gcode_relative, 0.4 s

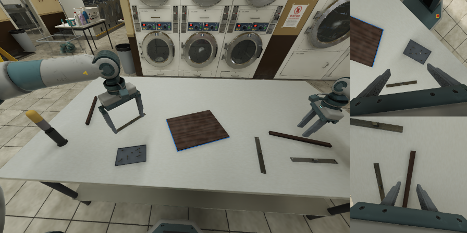R 606 -647 77, 0 0 -100, 97 -24 0, 55. L 525 234 177, 0 0 -100, -77 64 0, 128. Base. Camera 137 3 597, 72 4 -70, 5 -100 0

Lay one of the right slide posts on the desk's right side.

T1 G91 G1 X-1.1 Y1.0 Z-18.8 A0.0 B0.0 C0.0 S41.7
